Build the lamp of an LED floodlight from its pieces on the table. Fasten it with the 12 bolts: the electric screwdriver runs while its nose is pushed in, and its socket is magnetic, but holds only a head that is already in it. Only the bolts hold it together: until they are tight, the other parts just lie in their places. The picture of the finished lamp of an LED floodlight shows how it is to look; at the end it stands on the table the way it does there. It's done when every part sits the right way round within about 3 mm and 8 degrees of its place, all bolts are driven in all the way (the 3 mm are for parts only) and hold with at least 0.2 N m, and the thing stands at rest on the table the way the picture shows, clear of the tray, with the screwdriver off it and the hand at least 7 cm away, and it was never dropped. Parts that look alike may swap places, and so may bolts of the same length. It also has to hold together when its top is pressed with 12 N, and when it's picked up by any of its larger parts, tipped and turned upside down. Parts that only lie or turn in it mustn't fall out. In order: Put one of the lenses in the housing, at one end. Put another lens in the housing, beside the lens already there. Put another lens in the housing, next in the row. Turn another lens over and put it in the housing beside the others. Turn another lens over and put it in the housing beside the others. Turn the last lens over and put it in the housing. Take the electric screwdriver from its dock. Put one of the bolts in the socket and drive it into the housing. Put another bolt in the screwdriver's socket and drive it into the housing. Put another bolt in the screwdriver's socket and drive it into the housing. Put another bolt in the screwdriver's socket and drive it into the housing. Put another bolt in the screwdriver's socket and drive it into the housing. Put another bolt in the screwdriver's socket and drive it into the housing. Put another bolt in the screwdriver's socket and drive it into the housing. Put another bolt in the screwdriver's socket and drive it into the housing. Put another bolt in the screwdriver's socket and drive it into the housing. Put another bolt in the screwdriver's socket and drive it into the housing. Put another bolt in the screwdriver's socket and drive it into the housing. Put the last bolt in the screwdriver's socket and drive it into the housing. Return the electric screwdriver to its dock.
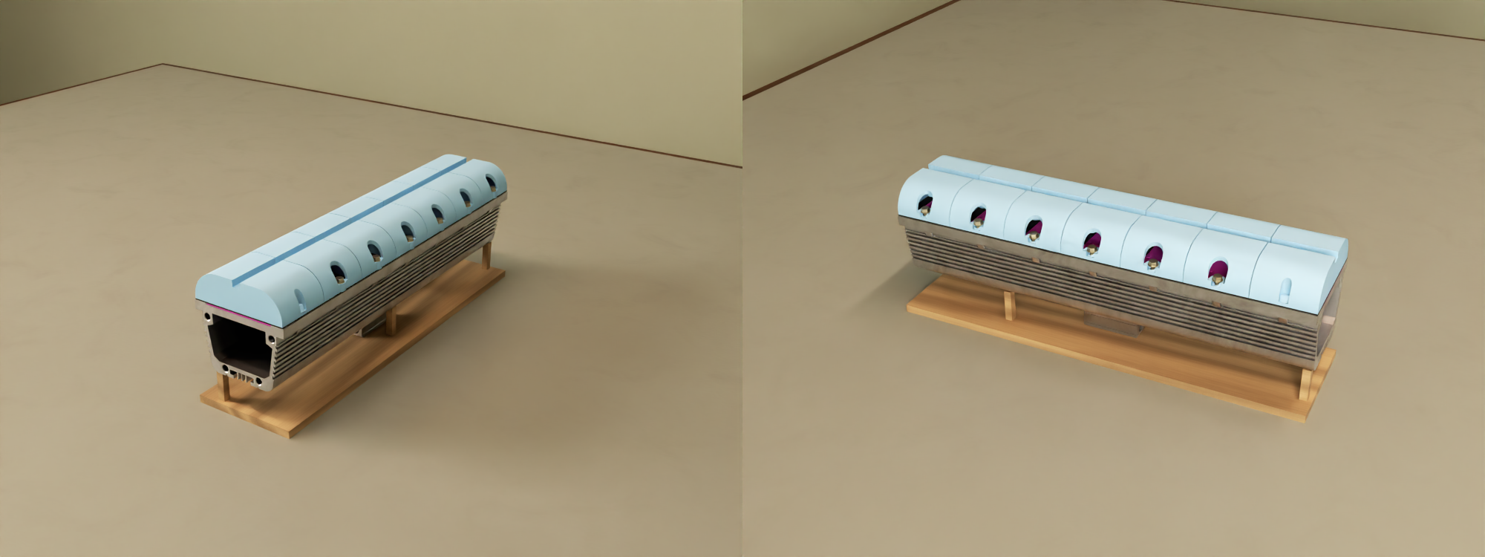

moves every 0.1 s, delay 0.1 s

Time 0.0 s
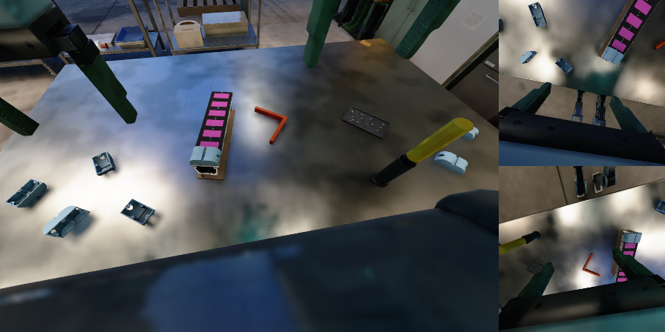C559 R534527301500600500401500484110e602508294 L448540287501600499599500516110e384520263

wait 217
L497503499500501500500
L493506498500502500500e492501492
L485512497500505500500e484499483
L476519495500507500460e477500473
L470525493500509500460e473501465
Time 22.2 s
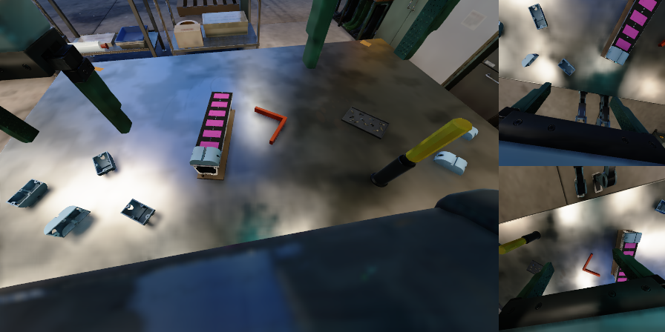C559 R534528301500600501401500484110e602509294 L443544286501600500599500511110e381522260

L467529492500511500460e473503461
L465528493500511500460e475508461
L463529493500511500464
L461529492500512500500
L461529490500512500500
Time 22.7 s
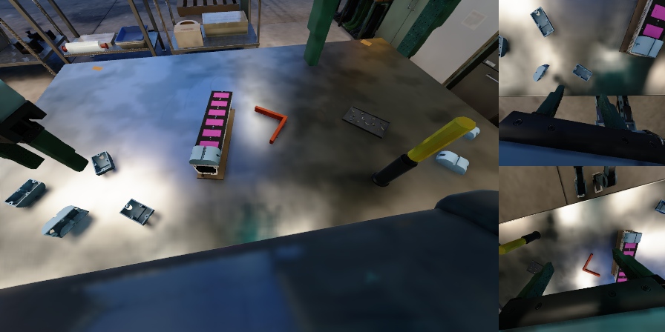C559 R534526300500600500401500484110e601508294 L425559282501600500600499490057e367525239

L463529490500511501500
L464528492500511501500
L463529493500512500500e492511463
L462531493500512500500
L461531493500511500500
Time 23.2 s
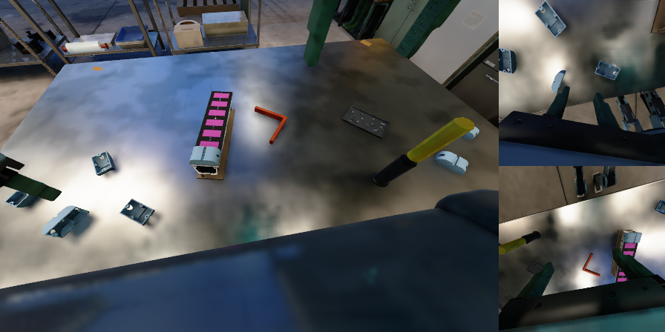C559 R534527301500600500401500484110e601508294 L404576278501600500595499468045e359535219

L462532493500511500500
L468530493500510501500
L474528493500508501500
L483523495501506500500
L491518497501503500500
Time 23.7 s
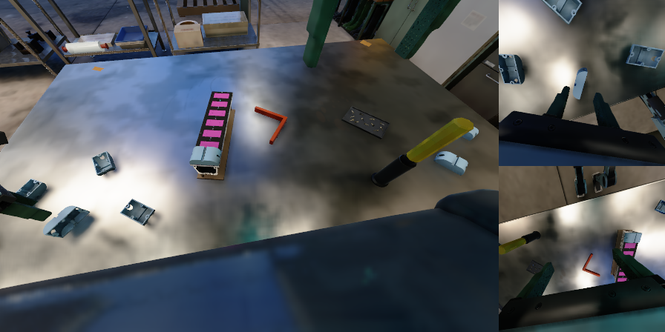C559 R534527301500600500401500484110e602508294 L386592274501600500588499452045e358539203

L496512499500501501500
L500507500
L501503501
hold
hold
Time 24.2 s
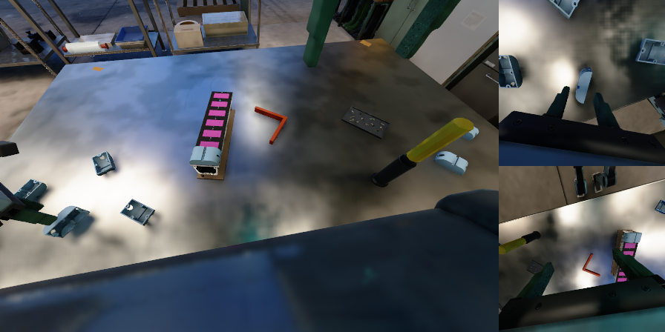C559 R534527301500600500401500484110e602508294 L385597274500600500587500450045e358540202

L500500500
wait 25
L500501500
L500503500
L501507500501500500500
L501511499502500501500
L501514498
L501516499501500501500
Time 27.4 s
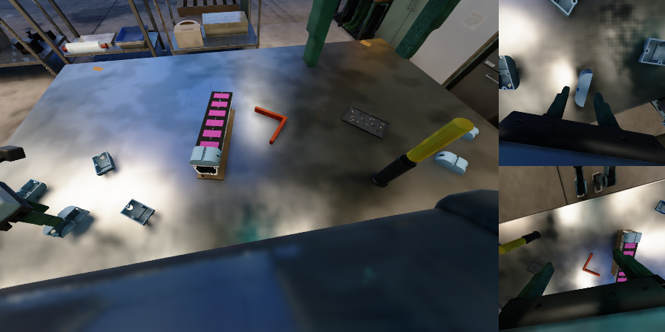C559 R534527301500600500401500484110e602508294 L385601274499600502587501450045e358540201

L501516499
L501514499
L500511500
L499507501
hold
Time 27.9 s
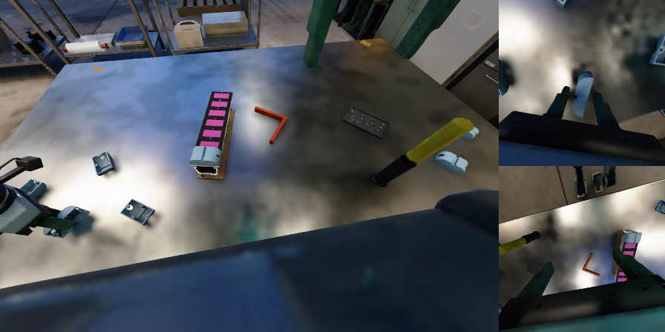C559 R534527301500600500401500484110e602508294 L386608273499600502587502451045e358541201

L500501501
L500500500500500500460
L500500500500500500460
L500500500500500500463
L500500500
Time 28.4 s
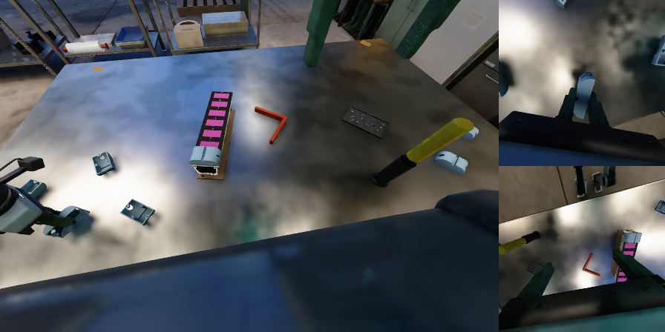C559 R534527301500600500401500484110e602508294 L385608274499600502587502450022e358541202

hold
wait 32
R497501501500504500500e500494497 L500497500
R493503503500510500500e499489495 L500493500
R488505506500519500500 L501487500501500500500
R484507508500526500500 L501483501
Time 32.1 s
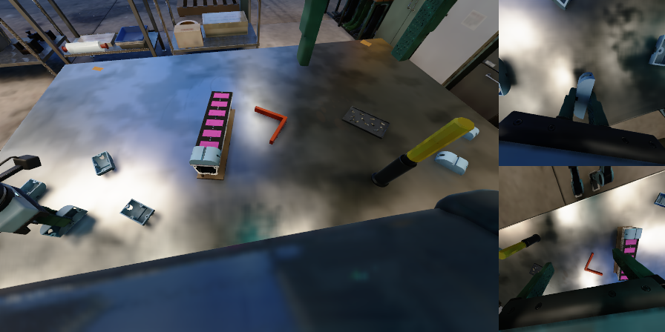C559 R532528302500600500400500494110e601506293 L385606274499600502587502450022e358541201

R488506506500519500500 L501488501
R495502502e495506505 L500496501500501500500
R499500500500501501500e496512508
R496502502500507501487 L503496502502501500500
R485507506500524500500 L510489508506505499500
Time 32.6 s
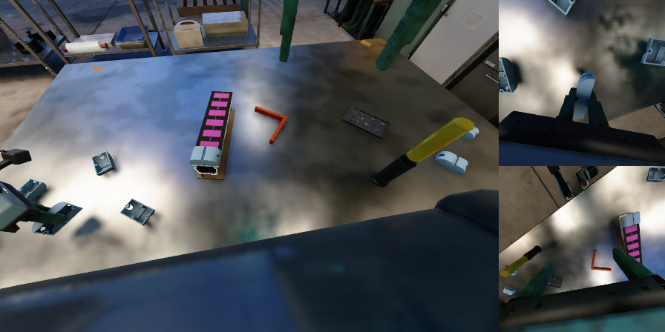C559 R528530304499600500402499518110e597507296 L386602274499600504586503450022e358541201

R475511509500537500500 L518483514510510498500
R471512510500542500500 L527481522516515497500
R471512511500543500500 L534483527520519497500
R472511513500543500500 L538484529522520498500
R472511514500543501500 L541485529524521499500
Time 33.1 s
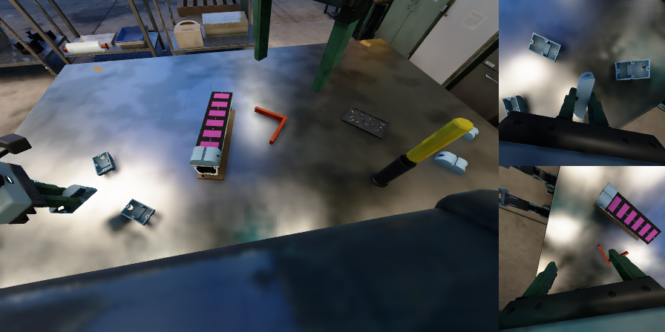C559 R514536309500600500438500578097e588505299 L399593285507595529571516432022e358540201

R472511514500543501500 L541485530526520500500
R472512513500543500500e475493501 L541484531526519502500
R472512513500542500500 L542482531526518504500
R472512513500542500500 L542481531527517505500e501504524
R473513513500543500500 L543482531528516506500
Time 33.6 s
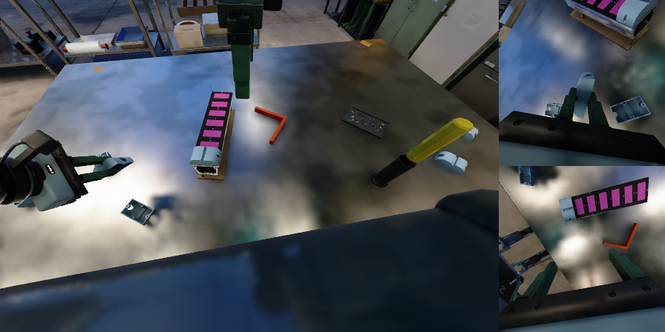C559 R498542317499600499514501599097e574502300 L422584301520573565544553427022e358541208

R473514512501543501500 L543483530528515508500
R473513512500543501500 L541484528528513509500
R472512513500543500500 L541483527529511509500e510518539
R470512514500543500500 L542482526530509510500
R470512513500543500500e466501494 L542482526529507511500
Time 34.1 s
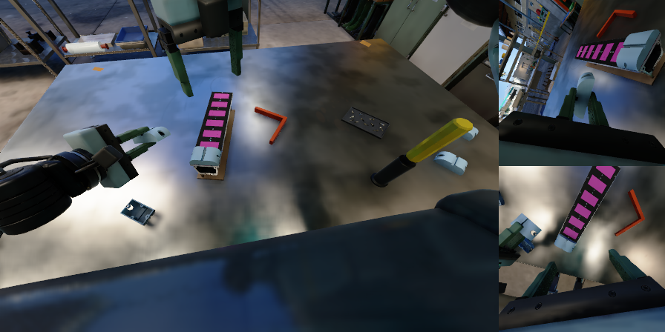C559 R483549324499600500582501557097e558502300 L445575317531536588516589458022e361548226

R471511511500542500500 L539485525527505510500
R472511510500541500500 L534488522523503508500
R475512510500539501500 L525491519516502506500
R479512510500533501500 L516494515510501504500e513508518
R484512507500524500500 L508497510505501502500
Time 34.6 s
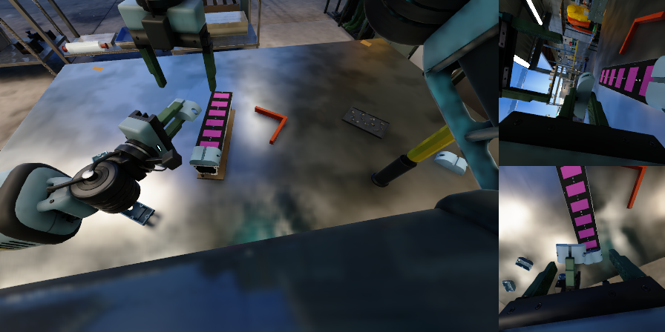C559 R468555330498600499599502484097e540505297 L462568329535503594500600497022e372561246

R489512503500515500500 L503499505
R495509501500507500500 L501500502
R499505500
hold
R500501500
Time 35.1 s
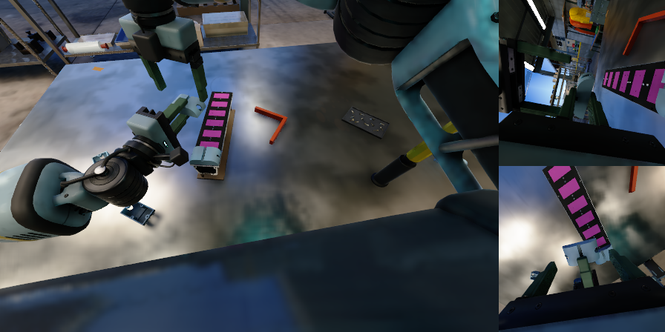C559 R464560331498600499594501465097e533509296 L464568331535501594499600499022e374562249

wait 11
R500501500
R500504501
R500509501499499500500e500509504
R499513500498498500500
R499516500
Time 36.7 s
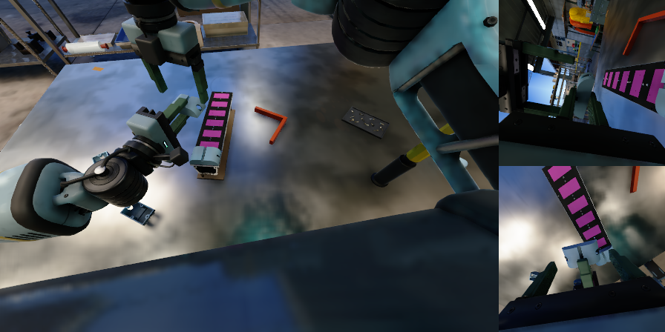C559 R464562332499600499594501466097e533510297 L464568331535501594499600499022e374562249

R499516500 L500500500
R500514500
R500510499
R500505500
hold
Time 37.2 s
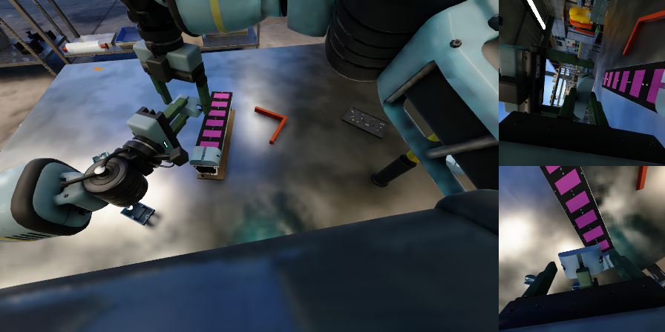C559 R464570331499600497594501467097e534514298 L464568331535501594499600499022e374562249

R500500500
R500500500500500500460
R500500500500500500460
R500500500500500500460
R500500500500500500460
R500500500500500500490
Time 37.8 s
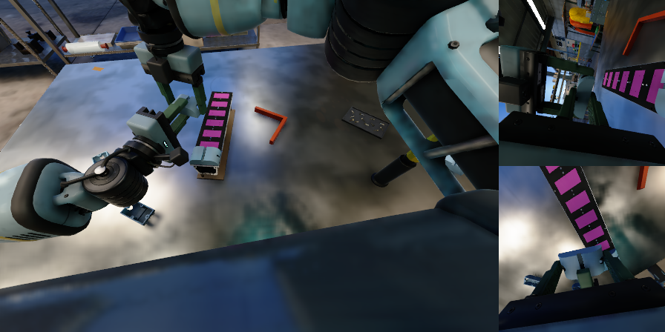C559 R464570332498600497594501467076e534514298 L464568331535501594499600499022e374562249

R500500500500500500490
R500500500500500500490
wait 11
L500500500500500500524
hold
hold
hold
R500499500 L499500499
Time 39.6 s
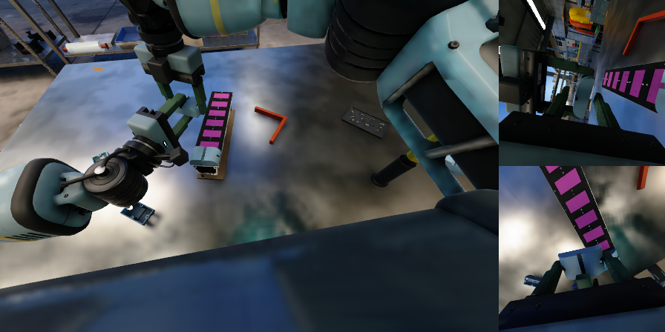C559 R464570332498600497594501467076e534514298 L464568331535501594499600499046e374562249

R501497500 L498500495
R502497499500498500500 L496500490
R505501496500496499500 L493500484498500501500
R509507493501493499500 L489502482495500502500
R514515489501489500500 L485504484490500504500
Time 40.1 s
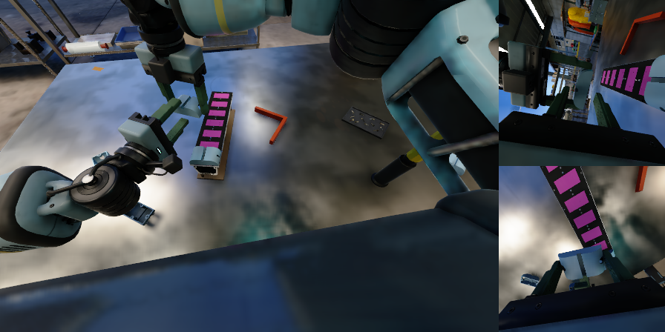C559 R466570330499600498596500471076e535514299 L461568325535504594498600497046e372561245

R516522486501487500500 L483507488484500506460
R515524488501489500500 L482508494479500508460
R512523491500491500500 L481509499477500509460e493462496
R508519494500494499500 L481510500476500509500
R503514496500497499500 L481509499475500508500
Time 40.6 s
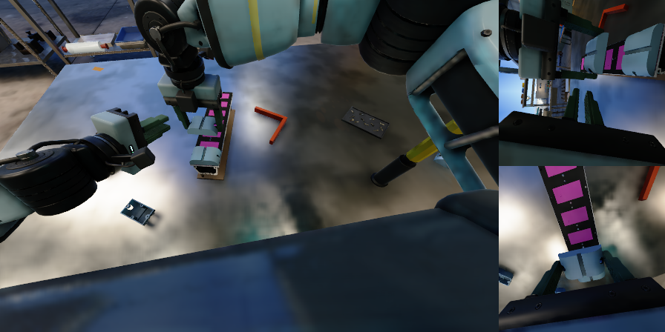C559 R473582325500600500600500490076e546515303 L452572321532539586485592464004e366547239

R501510498 L480509497475500508500
R500505499 L480509497474500509500
R500502500 L480509497472500510500
L479509497471500511500
L477509496470500511500
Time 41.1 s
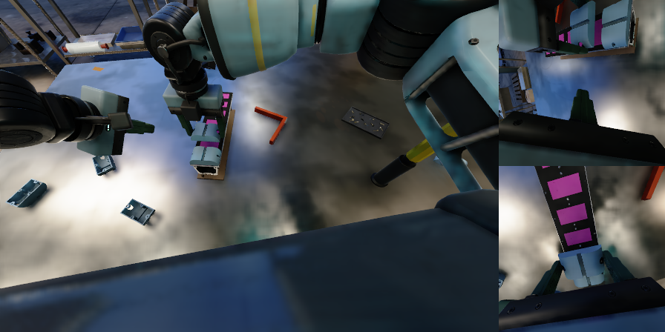C559 R473586324500600500600500492076e546517304 L441576320522580557471561426000e367532242

L476507496470500511500
L476505496471500510500e518485524
L479504495475500509500
R500500500 L484503496480500508500
L489502497487500505500
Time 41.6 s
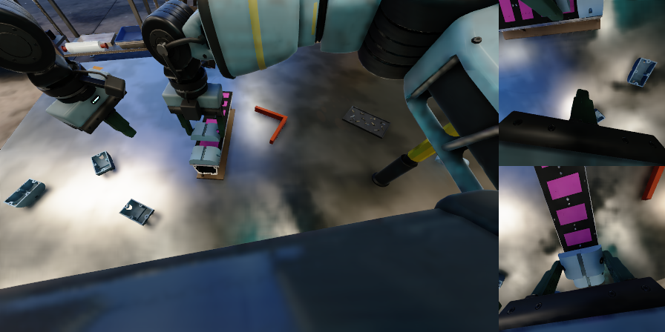C559 R473585324500600500600500492076e546517303 L429579318505599510463511408000e375523253

L494501498493500503500
hold
hold
hold
hold
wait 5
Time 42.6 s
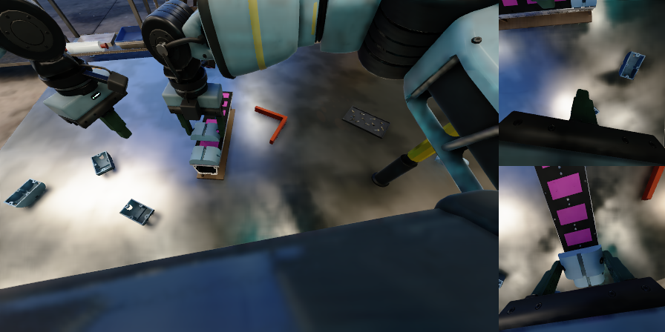C559 R473585324500600500600500492076e546517303 L426579317501600500463501407000e378522257

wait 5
R500500500500498500500
R500500500500493500500
R500500501500486500500
R500499501500475501500
R500499502500466500500
R501500502501459500500
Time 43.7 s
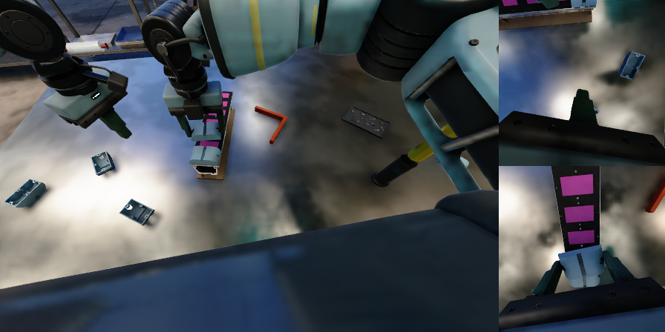C559 R473585324500600500599500515076e547518304 L426579317501600500463501407000e378522257

R500500502500455500500
R501499502500454500500
R500499502500454500500
R500499502501453500500
R500499501500453500500
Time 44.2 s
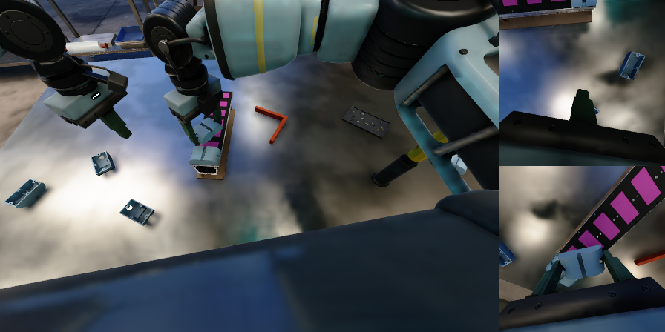C559 R474584325500600500556500583076e548522305 L426579317501600500463501407000e378522257

R501500501500453500500e500502501
R500500502500453500500
R500499502500453500500
R500499502500453499500
R500500502500453499500
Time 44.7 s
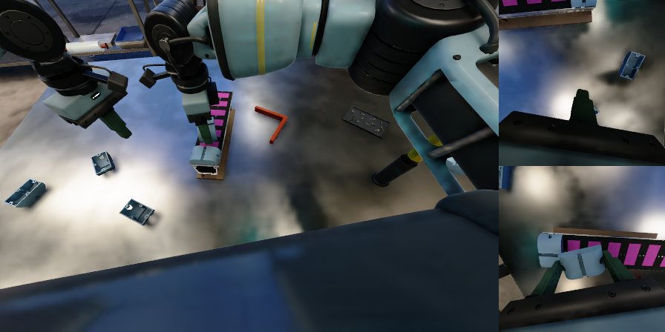C559 R474584326500600501470499595076e548524306 L426579317501600500463501407000e378522257

R500500501500453500500
R501500502500454500500
R501500502500456499500
R500502502500462499500e499500500
R499503501500471500500
